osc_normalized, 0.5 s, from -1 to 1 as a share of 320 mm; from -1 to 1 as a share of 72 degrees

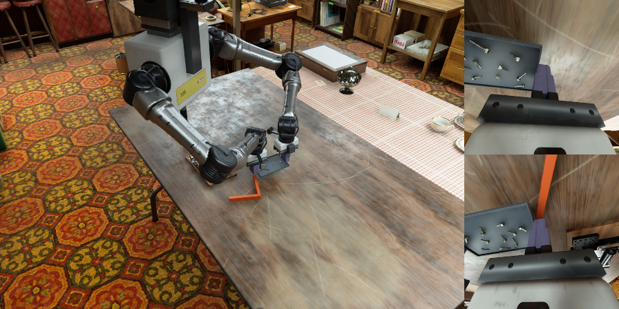R 349 29 52, -2 -2 -100, -55 -83 3, 0. L 440 165 55, 1 2 -100, 55 84 3, 0. Base. Camera 872 -1065 1083, -39 68 -62, 88 48 -2

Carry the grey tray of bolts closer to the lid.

[-0.001, -0.001, -0.001, -0.005, 0.001, 0.002, 1.00, 0.000, 0.000, 0.000, 0.000, 0.000, 0.000, 0.99, -0.313, 0.170, 0.186]
